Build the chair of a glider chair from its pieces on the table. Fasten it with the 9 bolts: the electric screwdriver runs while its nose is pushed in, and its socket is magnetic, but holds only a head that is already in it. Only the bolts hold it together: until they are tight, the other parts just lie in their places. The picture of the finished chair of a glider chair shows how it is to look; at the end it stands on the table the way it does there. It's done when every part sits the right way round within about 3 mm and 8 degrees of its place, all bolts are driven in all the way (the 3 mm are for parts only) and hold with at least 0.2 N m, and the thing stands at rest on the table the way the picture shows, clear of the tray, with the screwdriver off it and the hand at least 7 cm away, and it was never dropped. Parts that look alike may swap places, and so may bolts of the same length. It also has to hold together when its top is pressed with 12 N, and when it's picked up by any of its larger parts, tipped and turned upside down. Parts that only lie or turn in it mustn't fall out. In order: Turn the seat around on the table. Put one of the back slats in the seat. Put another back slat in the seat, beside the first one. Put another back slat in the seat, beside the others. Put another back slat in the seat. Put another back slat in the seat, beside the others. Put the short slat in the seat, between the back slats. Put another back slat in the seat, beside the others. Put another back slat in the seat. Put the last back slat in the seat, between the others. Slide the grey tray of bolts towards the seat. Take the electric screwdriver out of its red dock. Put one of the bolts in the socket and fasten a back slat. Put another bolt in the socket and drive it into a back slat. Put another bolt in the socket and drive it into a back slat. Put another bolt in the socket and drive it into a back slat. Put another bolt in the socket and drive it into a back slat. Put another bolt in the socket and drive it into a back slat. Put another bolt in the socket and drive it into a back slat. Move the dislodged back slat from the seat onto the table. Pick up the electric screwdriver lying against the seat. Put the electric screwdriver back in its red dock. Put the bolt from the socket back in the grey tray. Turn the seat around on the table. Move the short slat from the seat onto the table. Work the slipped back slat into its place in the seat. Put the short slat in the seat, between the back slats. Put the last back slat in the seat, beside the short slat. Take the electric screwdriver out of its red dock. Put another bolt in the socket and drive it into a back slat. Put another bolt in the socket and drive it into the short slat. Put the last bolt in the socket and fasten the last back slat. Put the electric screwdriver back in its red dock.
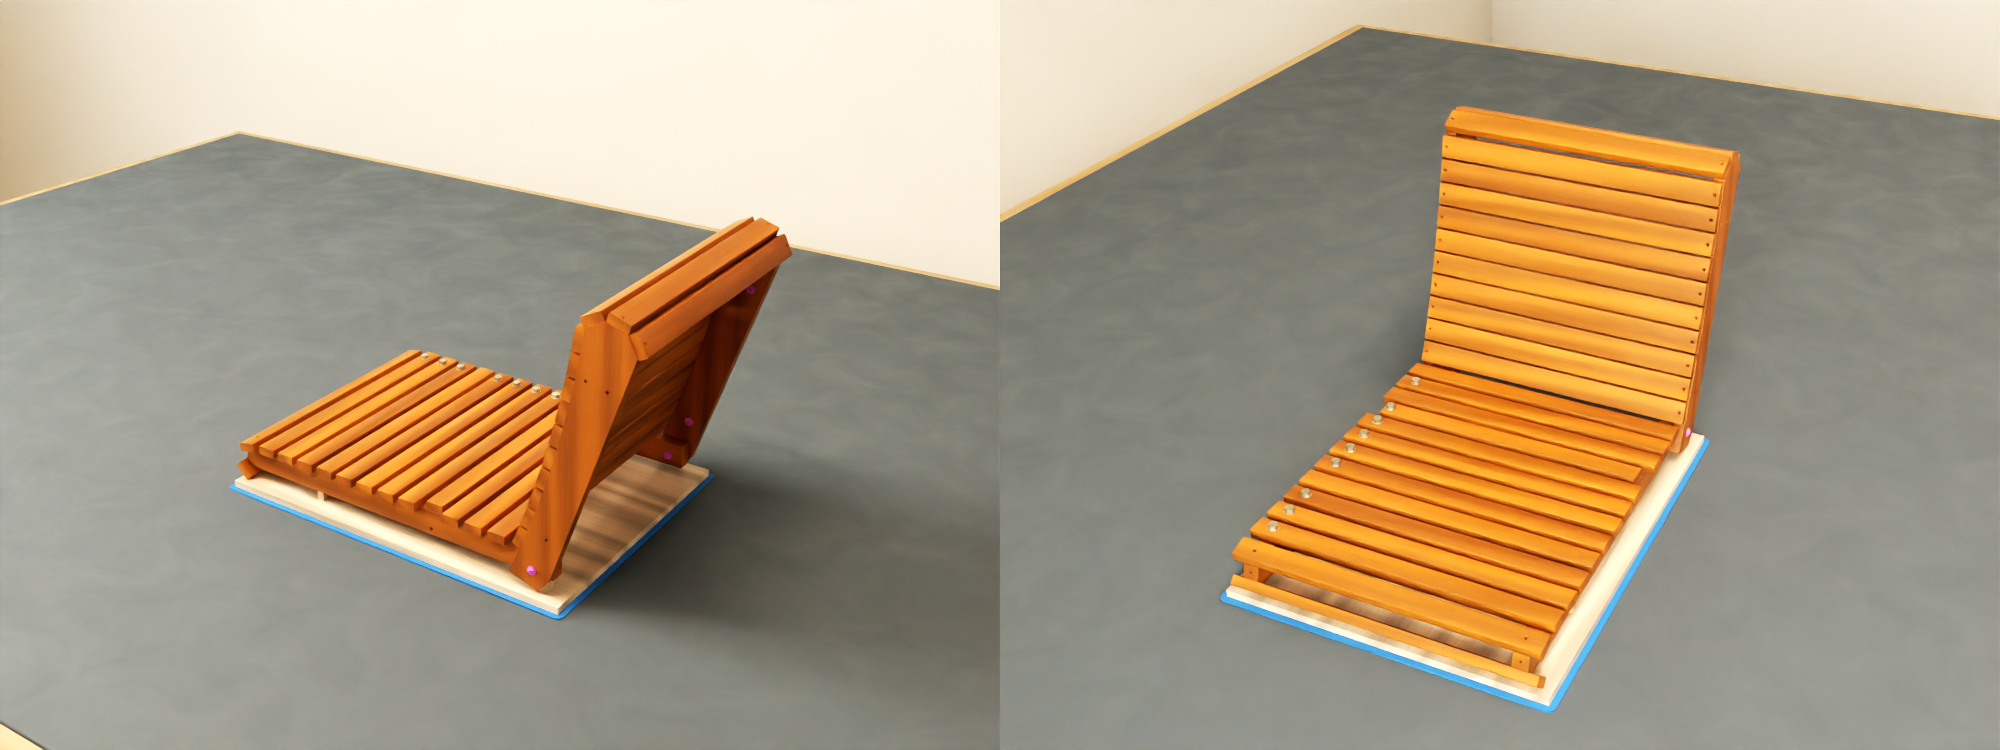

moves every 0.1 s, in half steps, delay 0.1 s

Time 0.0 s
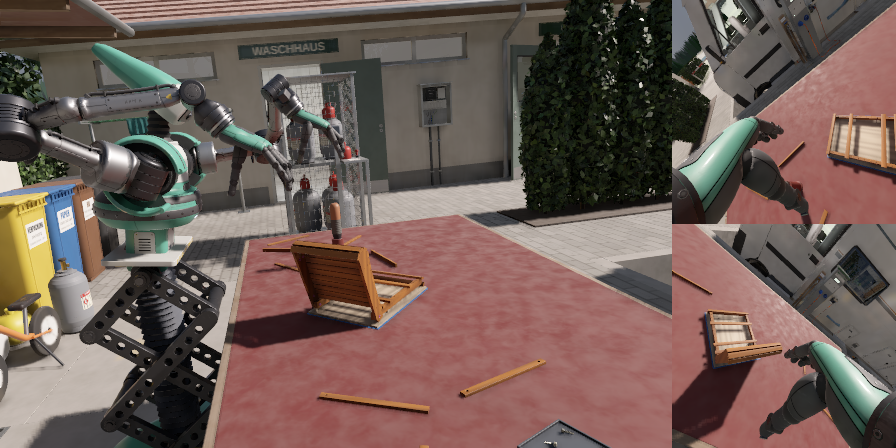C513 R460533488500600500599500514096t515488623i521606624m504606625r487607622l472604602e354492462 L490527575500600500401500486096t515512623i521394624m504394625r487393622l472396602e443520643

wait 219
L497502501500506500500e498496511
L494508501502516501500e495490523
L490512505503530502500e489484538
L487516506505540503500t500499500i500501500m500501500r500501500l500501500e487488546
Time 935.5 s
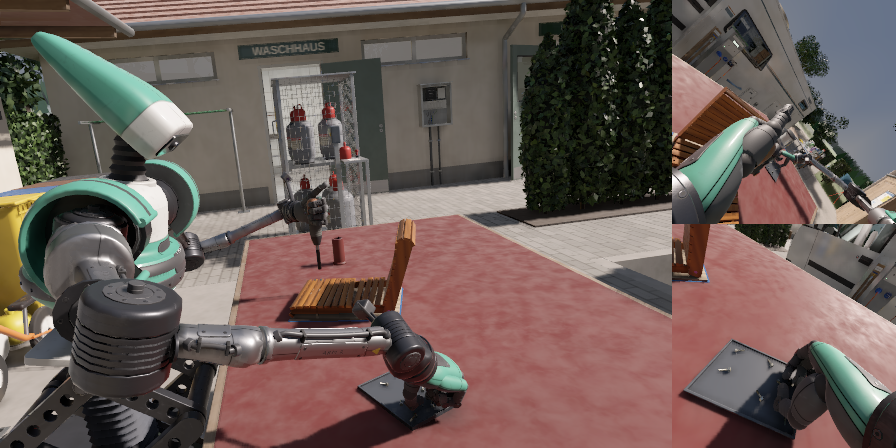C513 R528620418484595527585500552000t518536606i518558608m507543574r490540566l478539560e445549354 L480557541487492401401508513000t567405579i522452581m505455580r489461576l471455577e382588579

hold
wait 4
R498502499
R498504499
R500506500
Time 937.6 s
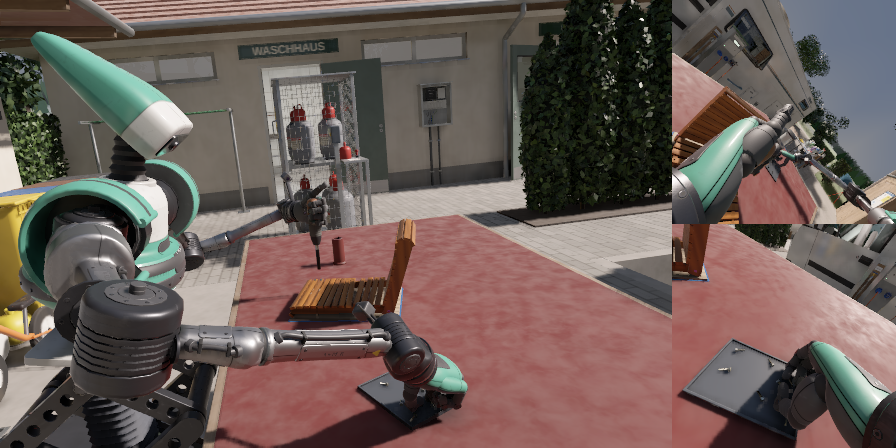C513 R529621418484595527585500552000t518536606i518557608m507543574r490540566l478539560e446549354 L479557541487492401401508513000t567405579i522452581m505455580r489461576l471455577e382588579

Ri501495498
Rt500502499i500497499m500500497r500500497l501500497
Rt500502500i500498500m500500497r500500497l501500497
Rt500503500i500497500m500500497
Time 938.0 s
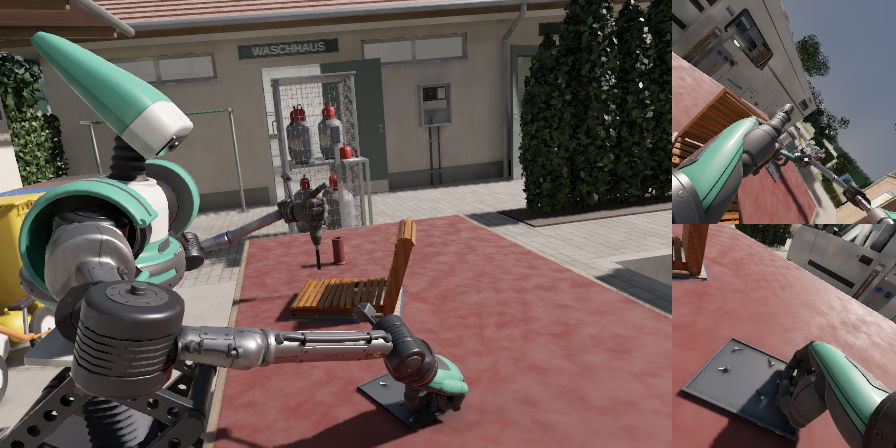C513 R529621418484595527585500552000t518540604i519553606m507543571r490540563l479539557e446549355 L480557541487492401401508513000t567405579i522452581m505455580r489461576l471455577e382588579

Rm500500497r500500497l500500498
R498498499t501504499i501496499m500500497r500500497l500500498
R498496499i501496498m500500497l500500498
R498494499t501505498m500500497r500501498l500501498
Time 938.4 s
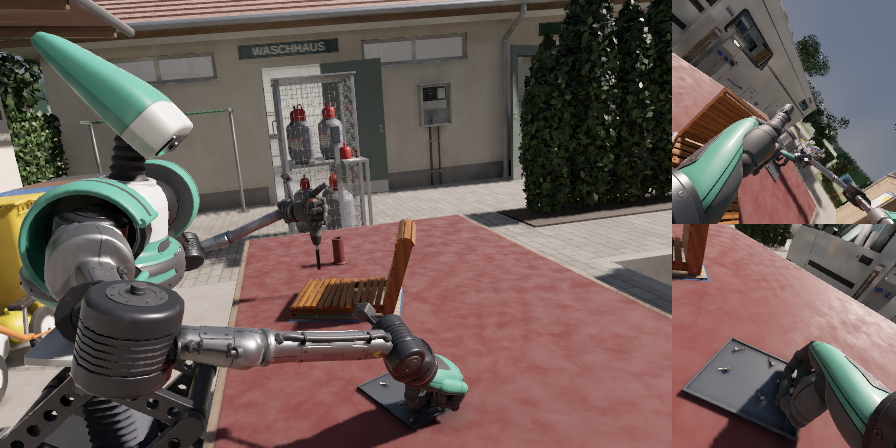C513 R529621418484595527585500552000t518541605i519552607m507543567r490540559l479539554e446549354 L480557541487492401401508513000t567405579i522452581m505455580r489461576l471455577e382588579

R500490500i501496498r500501498
R500486500m500501498l500501499
R499482502i500495498r499501499l500501499
R499482502m500501499
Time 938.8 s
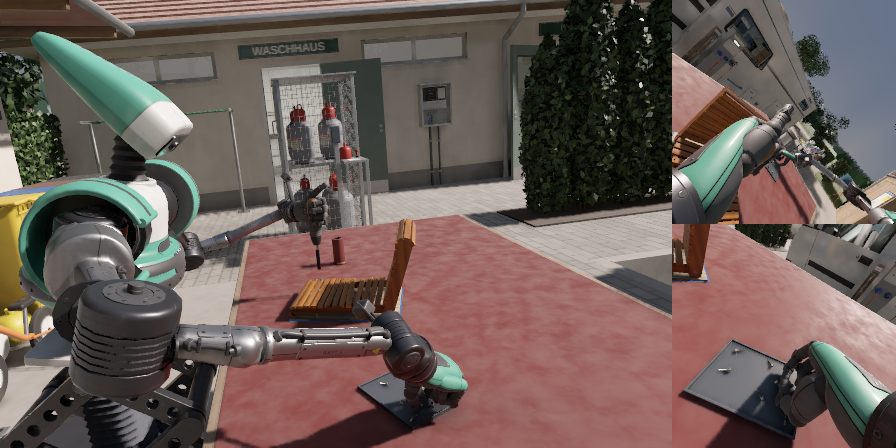C513 R529620418484595527585500552000t518541605i520552607m507544564r490541557l479540552e445549354 L480557541487492401401508513000t567405579i522452581m505455580r489461576l471455577e382588579

R499482502r500501499l500501499
R500486500t501505498r500502499
hold
Rl500501500
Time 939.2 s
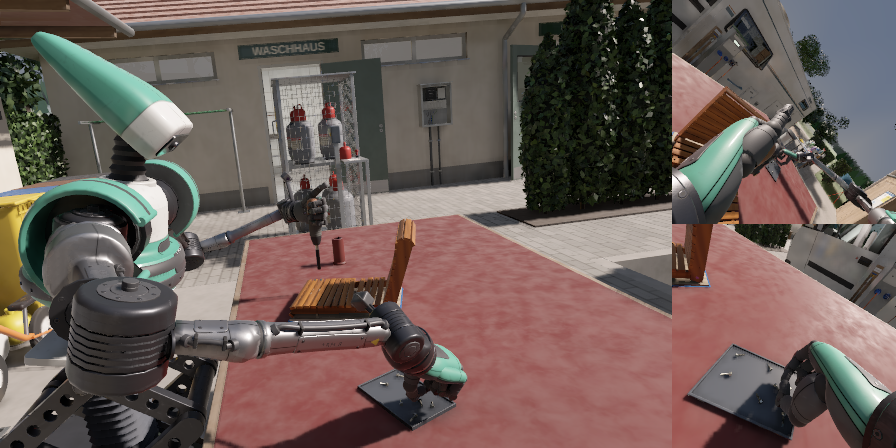C513 R528616418484595527585500552000t517541605i519552608m507545563r490542556l478541551e445548354 L480557541487492401401508513000t567405579i522452581m505455580r489461576l471455577e382588579

Ri501494497
Rt501506497
hold
R498500499
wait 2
R500506500t501504498i501496497m500500501r500499501l501499501
R499516497t500500499i500501498m500498504r500499502l501498503
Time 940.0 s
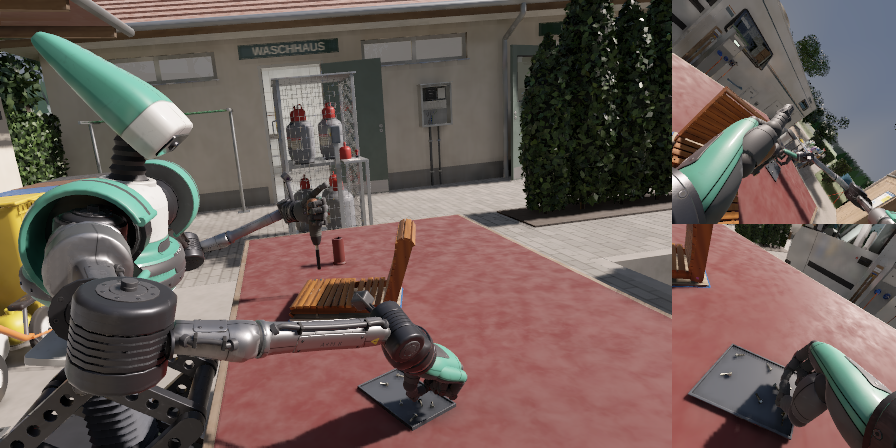C513 R528616418484595527585500552000t517541606i519552608m507545563r490543556l478542551e445548354 L480557541487492401401508513000t567405579i522452581m505455580r489461576l471455577e382588579

R502510494t500496501i499505500m499499506r500497506l501497506
R505494489t500495501i499506501m499499509r500498506
R510480485i499504501r500499504
R510478480m500500505r500500502l500500502
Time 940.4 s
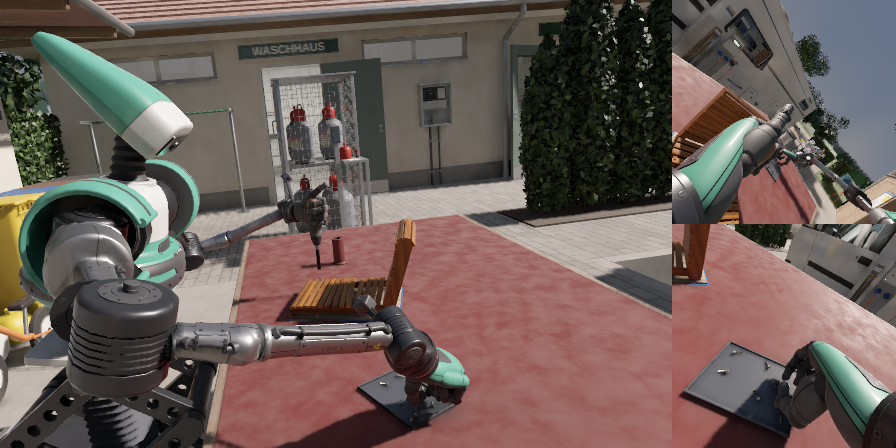C513 R529617416484595527585500552000t517537606i518557608m506543571r490540562l479539556e445549354 L480557541487492401401508513000t567405579i522452581m505455580r489461576l471455577e382588579

R507484486r500500502l500500502
Rm500501502r500500502
Rr500500502l500500502
Rr500500502
hold
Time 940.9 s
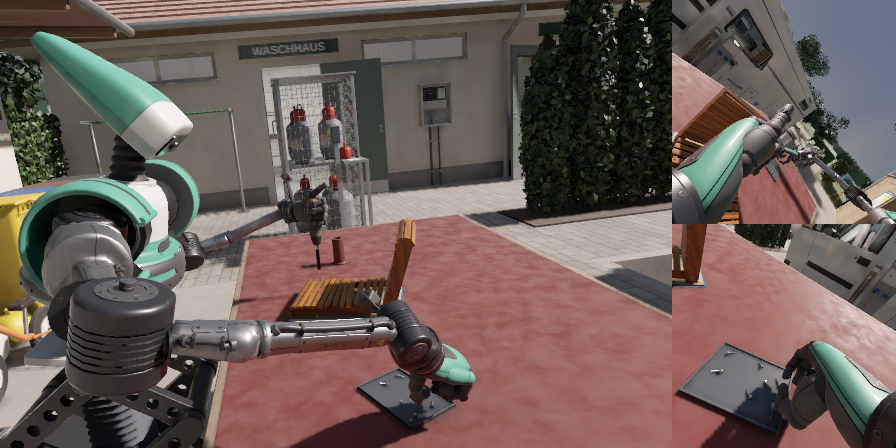C513 R530615414484595527585500552000t517536607i518558608m506544574r490540565l479539559e444548354 L480557541487492401401508513000t567405579i522452581m505455580r489461576l471455577e382588579

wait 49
R496502502501508498500
R491506506502520497500
R486508510503530492500
R485508512503530492500
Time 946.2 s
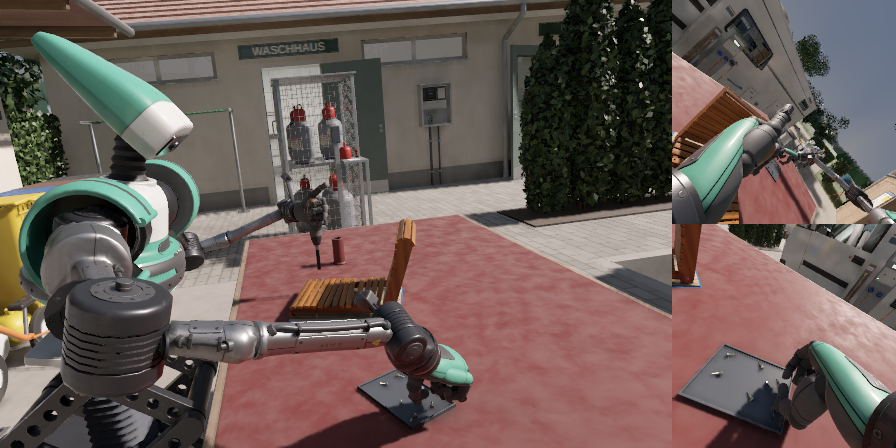C513 R530615415487595528588499547000t517536607i518558608m506544574r490540566l479539560e443548353 L480557541487492401401508513000t567405579i522452581m505455580r489461576l471455577e382588579

R487510513503520495500
R490516512
R494518506
R498514503500500500500
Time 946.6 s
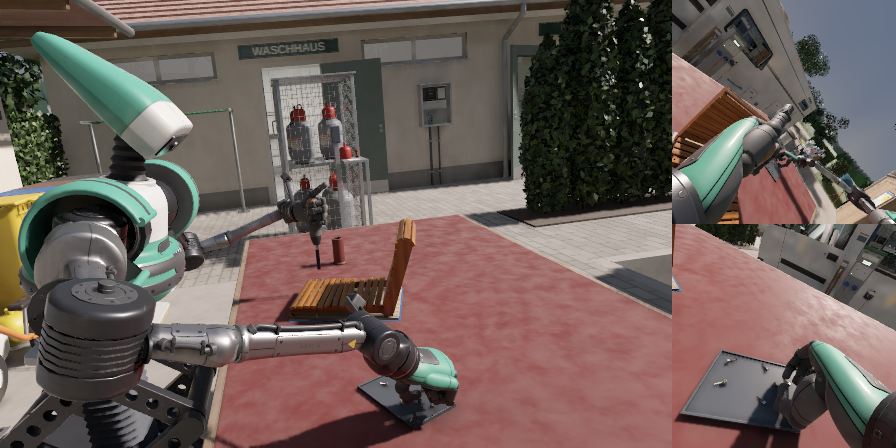C513 R528618417494595531594495534000t517536607i518558608m506544574r490540566l479539560e440547351 L479557541487492401401508513000t567405579i522452581m505455580r489461576l471455577e382588579

R500508500
hold
R498500499
hold
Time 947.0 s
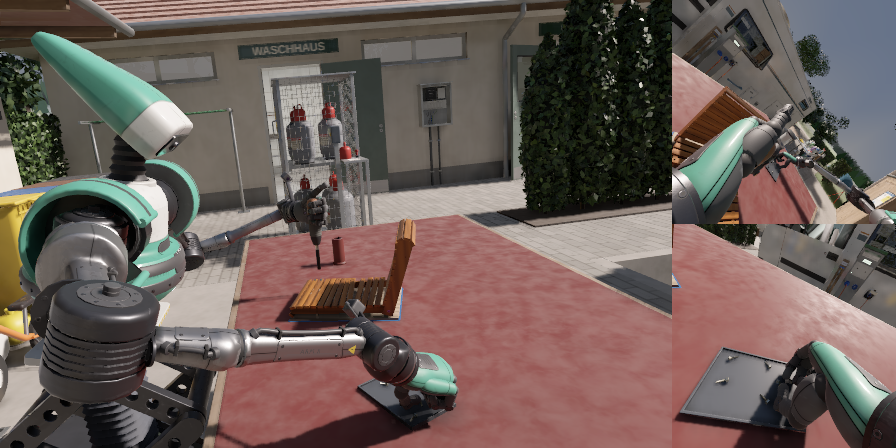C513 R528620418494595531594495534000t517536607i518558608m506544574r490540566l479539560e440548351 L480557541487492401401508513000t567405579i522452581m505455580r489461576l471455577e382588579

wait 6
R500502500
R500504500500502500500
R499506502
R499506502
hold
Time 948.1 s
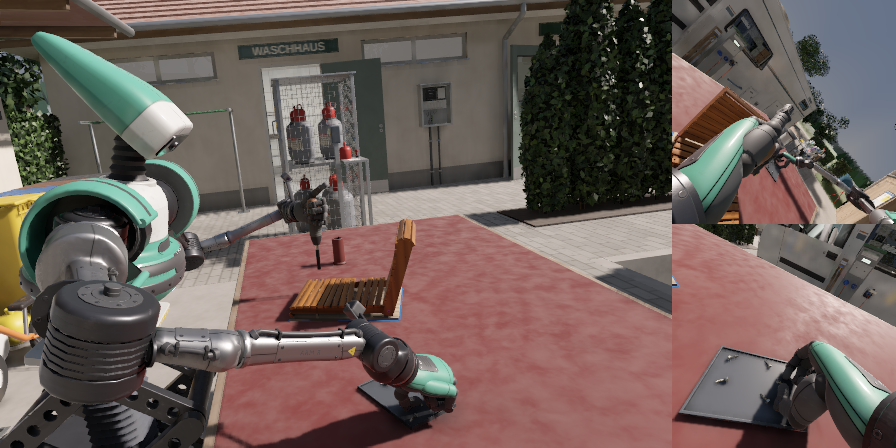C513 R528620418495595531594495533000t517536607i518558608m506544574r490540566l479539560e440548351 L480557541487492401401508513000t567405579i522452581m505455580r489461576l471455577e382588579

R499504497
hold
R500500500
R500498500
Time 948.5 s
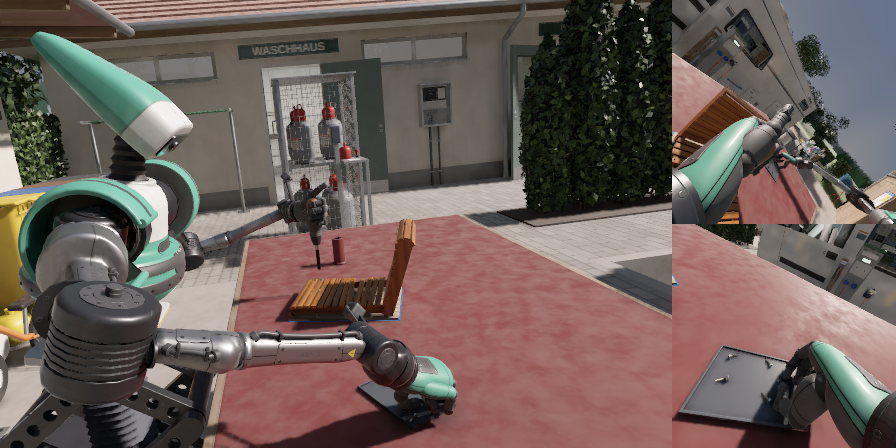C513 R527621418495595531594495533000t518536606i518558608m506544574r490540566l479539560e441548351 L479557541487492401401508513000t567405579i522452581m505455580r489461576l471455577e382588579

hold
Rt500499500
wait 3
R500500500
R500504500i500499500
Rt500501499i500498499
R498504499t500503499i501496498m500500498r500500499l500500499
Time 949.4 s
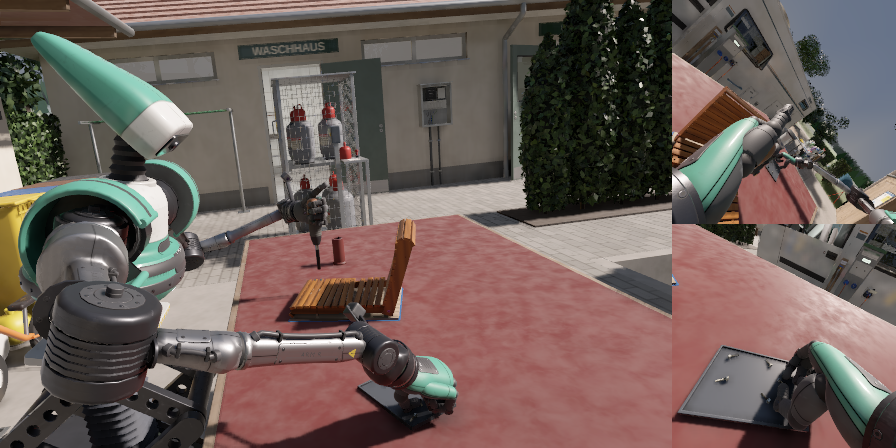C513 R528621418495595531594495533000t518536606i518558608m506544574r490540566l479539560e441548351 L479557541487492401401508513000t567405579i522452581m505455580r489461576l471455577e382588579

R498506499t500505498i501494497m500500497r500500497l501500497
Rt500505498m500500497
Rt500503499m500500497r500500497l501501497
Rt500503500i500497499m500500497r500500497l501500497
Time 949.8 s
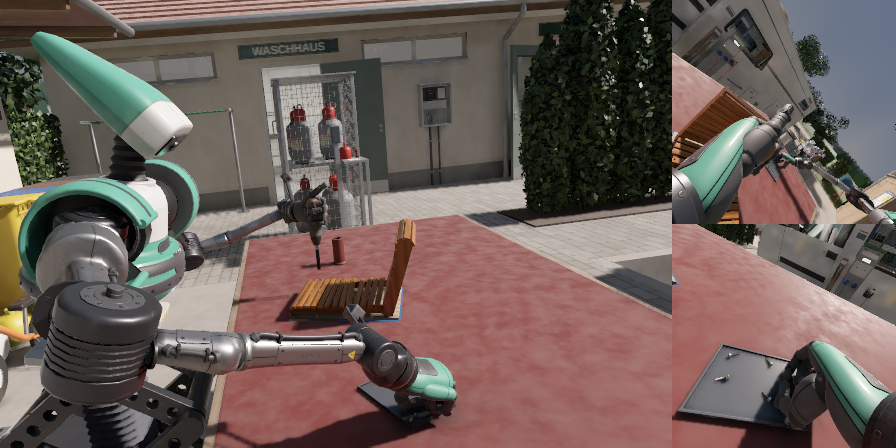C513 R527622418495595531594495533000t518540604i519553606m506544571r490540563l479539557e441548351 L479557541487492401401508513000t567405579i522452581m505455580r489461576l471455577e382588579

R500500500m500500497
R500498500t500504499m500500497r500500497l500500498
R500494500i501496499m500500497r500501497l500500498
R500490500t500504498i501496498m500500497l500500498
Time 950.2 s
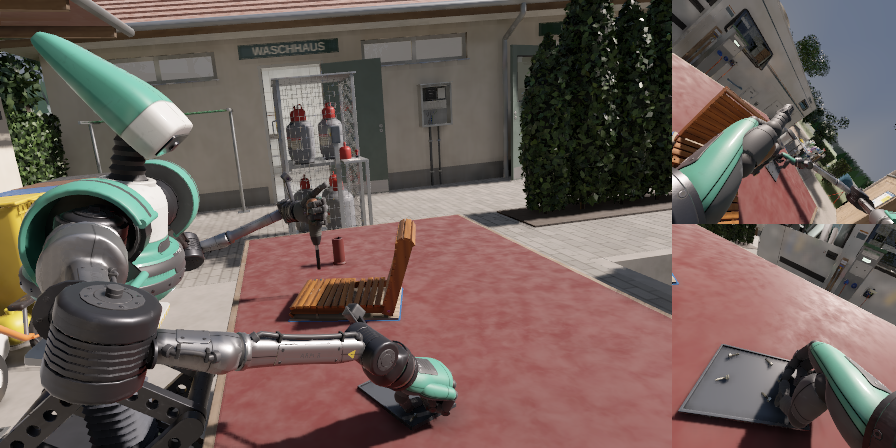C513 R527622418494595531594495533000t518540605i519553607m506544567r490540560l479539554e441548351 L479557541487492401401508513000t567405579i522452581m505455580r489461576l471455577e382588579

R500484500i501495498m500500497r500501497l500501498
R500482500t501505498m500500497
R500482500m500501498r500501498
R498484499l500501499
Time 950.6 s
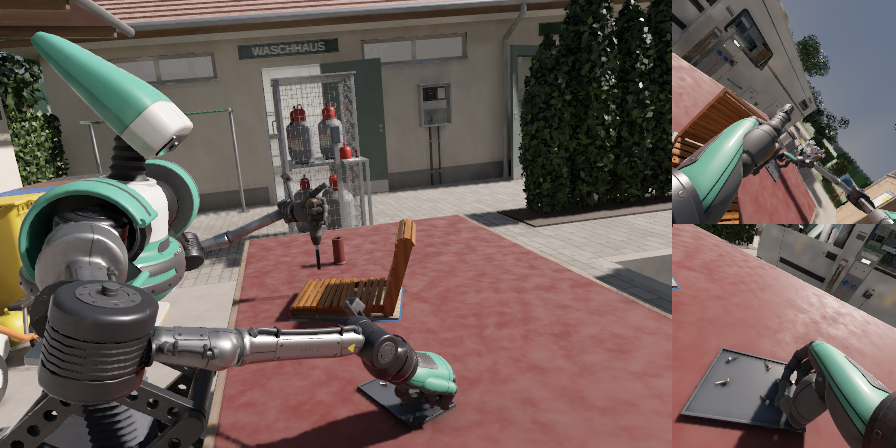C513 R528619418495595531594495533000t518540605i519553607m506544564r490541557l479540552e440548351 L479557541487492401401508513000t567405579i522452581m505455580r489461576l471455577e382588579

R498488499m500501499r499501499
Rr499501499
Rl500501500
hold
Rr500501500
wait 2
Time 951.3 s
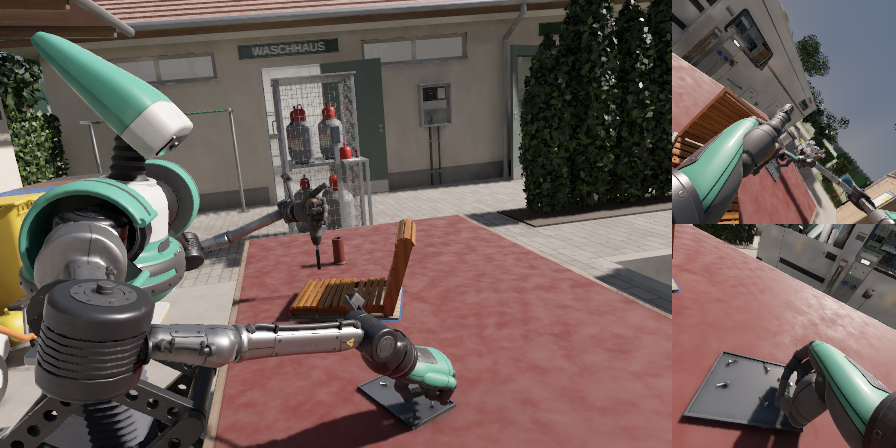C513 R527617418495595531594495533000t518540605i519553607m506545562r490543556l478542551e440547351 L480557541487492401401508513000t567405579i522452581m505455580r489461576l471455577e382588579

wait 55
R497494501t501509495i501492495m500500501 L499494497
R496480502502498501500t503514491i503487491r500499501l500499501 L498486489498500499500
R491468511505496508500t503517489i504485489 L496476476496500499500
R477464528508492520500i504484489r500500499 L495472461491502499500
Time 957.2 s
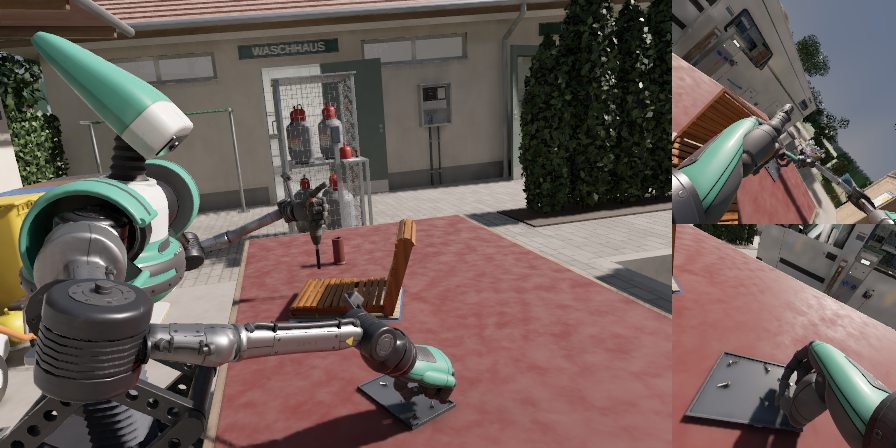C513 R527616418494595531594495533000t518540605i519553607m506545563r490543556l478542551e439547350 L480556541487492401401508513000t567405579i522452581m505455580r489461576l471455577e382588579

R462468544514486530500r500501499l500501499 L491472444488502497500
R447472559519480541500m500500499 L491470427483502496500
R438476565523476549500t503517488 L489468414481502497500
R435476570524476554500 L488468409479504496500r500500496e503526471
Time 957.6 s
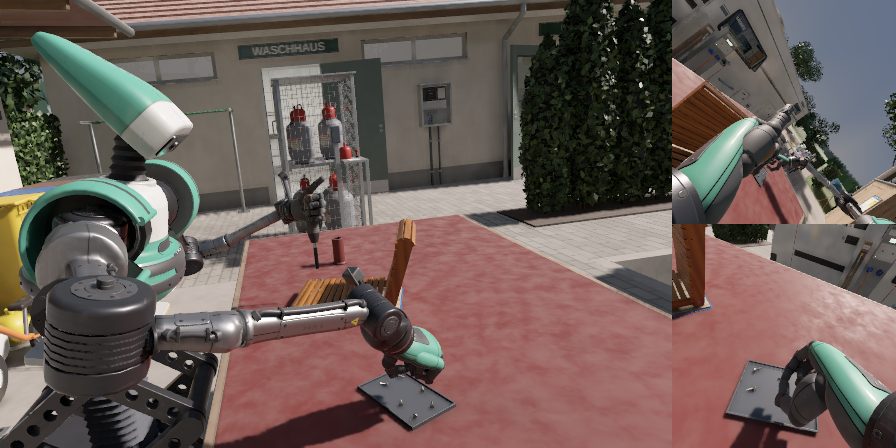C513 R520609426474589538591509541000t518541606i519553608m506545563r490543556l478542551e441546352 L478550530485483403401511513000t567405579i522452581m505455580r489461576l471455577e382591576

R434478572524476554500 L488470409479504496500
R435478574524476554500 L488470406479502496500
R433482573525474552500e545520537 L488468406479502496500
R435482574525476552500 L486466407478502497500
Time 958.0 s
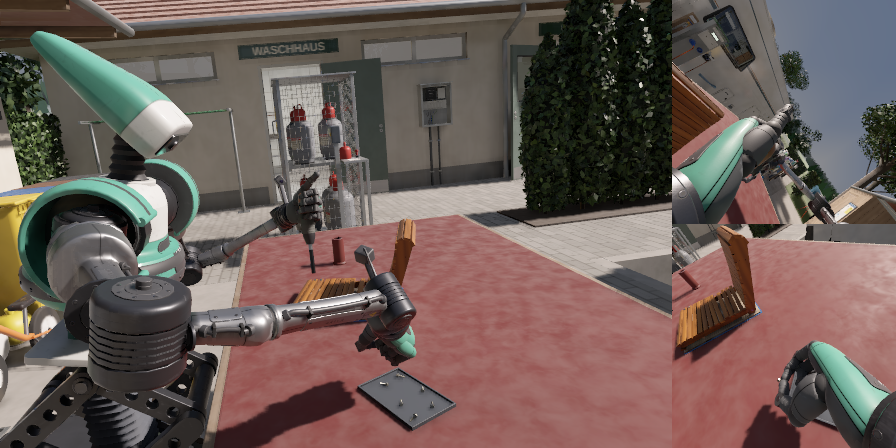C513 R505604441439566544575531558000t518540606i519553608m506545562r490543556l478542551e449549357 L476544512482469407402515514000t567405579i522452581m505455580r489461576l471455577e384597569

R437482571524476551500 L488468413479502496500l500501499e521528464
R439484568520478549500 L489472419481502497500
R443486561519480544500 L490480424483502496500
R447488556518482538500 L493492431487502498500l500501498
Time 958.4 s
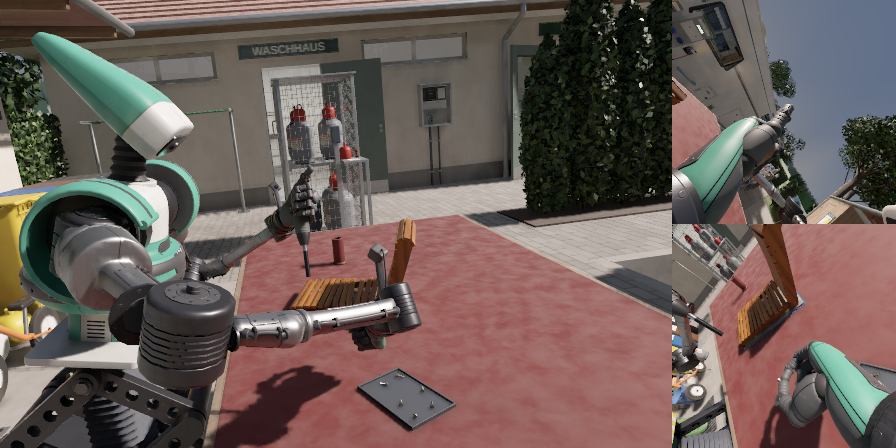C513 R492599455414533539551543575000t518540606i519553608m506545562r490543556l478542551e457555365 L473537495479456413403520513000t567405579i522452581m505455580r489461576l471455576e388603561

R454488549516484534500 L494504439489502498500
R461490541512486529500 L497516453i500501497r500500496
R468492534511490524500e505534525 L499522468498500499500
R475492527508492517500 L501522479m501501496
